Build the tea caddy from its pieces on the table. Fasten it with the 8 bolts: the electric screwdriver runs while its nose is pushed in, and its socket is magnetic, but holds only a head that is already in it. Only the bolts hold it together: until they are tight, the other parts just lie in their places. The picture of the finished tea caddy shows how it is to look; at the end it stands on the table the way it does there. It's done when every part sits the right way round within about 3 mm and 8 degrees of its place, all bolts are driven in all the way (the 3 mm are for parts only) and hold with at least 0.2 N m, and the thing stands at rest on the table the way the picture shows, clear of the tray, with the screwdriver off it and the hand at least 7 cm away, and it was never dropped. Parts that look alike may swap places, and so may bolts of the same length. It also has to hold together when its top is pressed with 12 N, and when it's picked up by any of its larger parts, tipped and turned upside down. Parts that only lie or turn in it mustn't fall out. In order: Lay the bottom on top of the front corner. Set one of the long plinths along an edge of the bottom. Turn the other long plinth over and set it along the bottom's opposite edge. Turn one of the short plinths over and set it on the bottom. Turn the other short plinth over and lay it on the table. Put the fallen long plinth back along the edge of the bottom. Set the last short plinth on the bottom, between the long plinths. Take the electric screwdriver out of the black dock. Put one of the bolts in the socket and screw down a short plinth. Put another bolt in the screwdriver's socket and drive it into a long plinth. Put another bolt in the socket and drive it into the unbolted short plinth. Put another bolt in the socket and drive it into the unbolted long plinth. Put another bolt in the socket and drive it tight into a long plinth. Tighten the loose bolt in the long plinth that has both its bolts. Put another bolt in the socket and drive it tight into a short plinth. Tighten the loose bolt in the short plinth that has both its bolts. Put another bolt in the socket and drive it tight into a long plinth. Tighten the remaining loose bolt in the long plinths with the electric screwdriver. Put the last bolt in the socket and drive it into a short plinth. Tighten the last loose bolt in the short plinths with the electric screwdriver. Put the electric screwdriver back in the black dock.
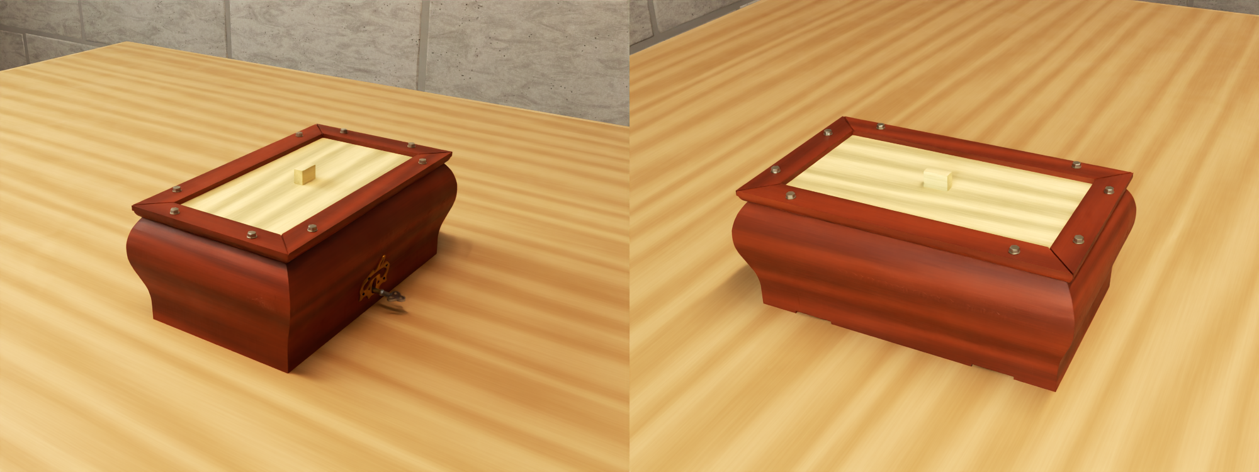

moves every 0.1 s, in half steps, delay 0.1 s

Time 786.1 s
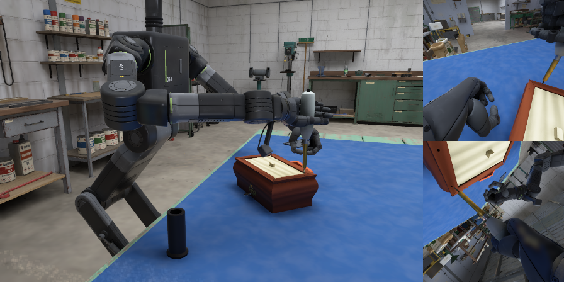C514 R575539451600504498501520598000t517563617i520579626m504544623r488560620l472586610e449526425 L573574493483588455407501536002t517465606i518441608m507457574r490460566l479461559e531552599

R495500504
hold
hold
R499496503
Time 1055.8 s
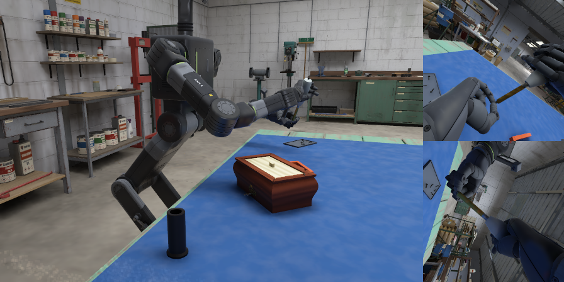C514 R608537577594509532472470591000t518567615i521579626m505542621r488559620l473579609e507546495 L588566595520534408402501479000t518459606i519447608m506455563r489457556l478459551e484576658

L502500495
hold
L499498498
L496496500
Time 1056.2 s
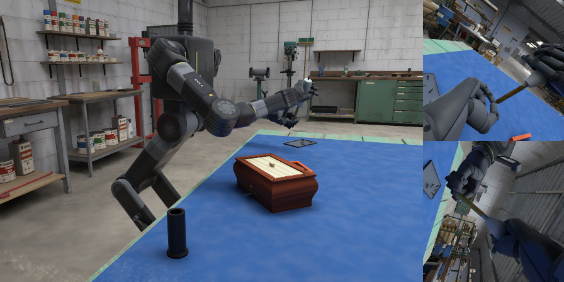C514 R608537577594509532472471591000t518567615i521579626m505542621r488559620l473579609e507546495 L588566595520534408402501479000t518459606i519447607m506455563r489457556l478459551e484576658

Rm501492496
L496496501i504518484
hold
Rm501491495 L500496500
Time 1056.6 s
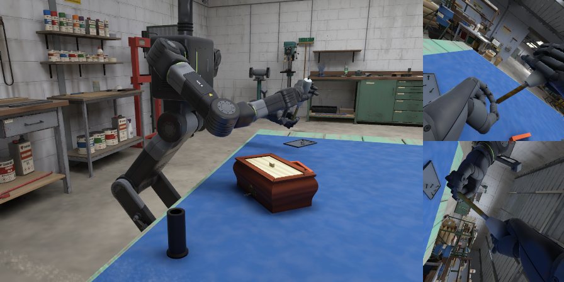C514 R608537578594509532472470591000t518567615i521579626m504542621r488559620l473579609e507545495 L588566595520534408402501479000t518459606i519447608m506455563r489457556l478459551e484576658

hold
L502498499
L502500499
L501500497
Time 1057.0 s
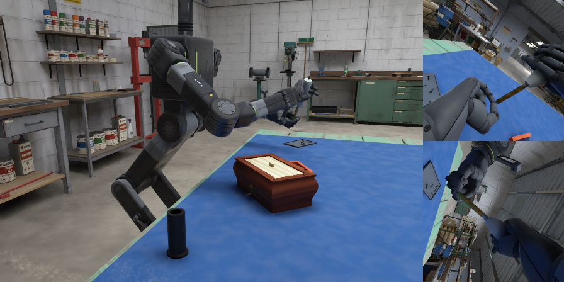C514 R608537577594509532472470591000t518567615i521579626m505542621r488559620l473579609e507546495 L588566595520534408402501479000t518459606i519447608m506455563r489457556l478459551e484576658

L500498496
L499498496
L495498498
L492498497
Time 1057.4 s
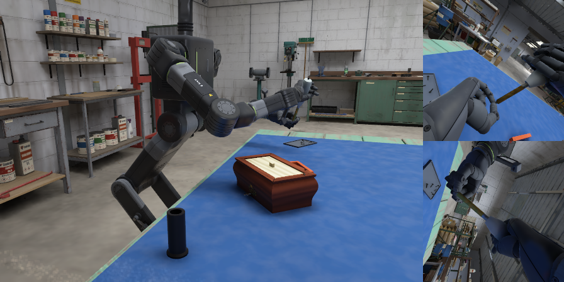C514 R608537577594509532472470591000t518567615i521579626m505542621r488559620l473579609e507546495 L588566595520534408402501479000t518459606i519447608m506455563r489457556l478459551e484576658

hold
L497498497
hold
hold
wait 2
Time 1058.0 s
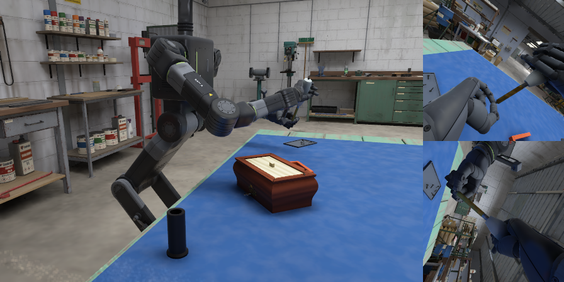C514 R608537578594509532472471591000t518567615i521579626m505542621r488559620l473579609e507545495 L587566594520534408402501479000t518459606i519447608m506455563r489457556l478459551e483576658

Le505496519
hold
hold
hold
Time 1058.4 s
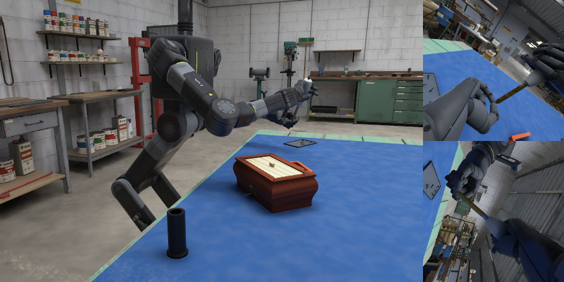C514 R608537577594509532472471591000t518567615i521579626m505542621r488559620l473579609e507545495 L587566594520534408402501479000t518459606i519447608m506455563r489457556l478459551e484576660

hold
hold
hold
Rt502521485
hold
hold
Ri499495500
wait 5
Lt501486493
hold
Li505518483
hold
hold
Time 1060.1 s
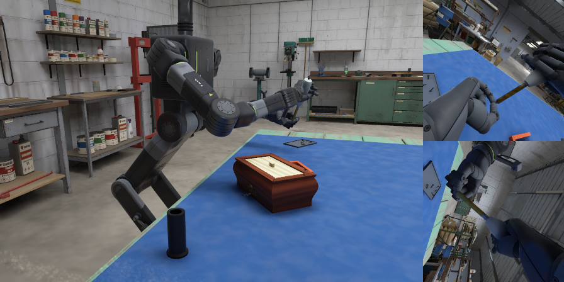C514 R608537578594509532472471591000t518567615i520579626m505542621r488559620l473579609e507545495 L587566594520534408402501479000t518459606i519447608m506455563r489457556l478459551e484576660

Li505518483
hold
hold
Ri501495500
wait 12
L500496500e505498513
L502496499
L502494499e511498517
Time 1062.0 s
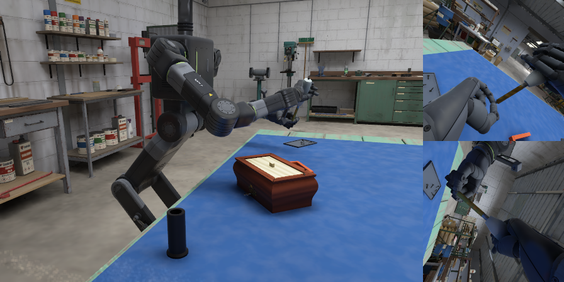C514 R608537577594509532472471591000t518567615i521579626m505542621r488559620l473579609e507545495 L587566595520534408402501479000t518459606i519447608m506455563r489457556l478459551e485575662

L501492497e510498515
L499488496e509498514
L500486496e507498508
L500486494t503484489i503514491e509500507
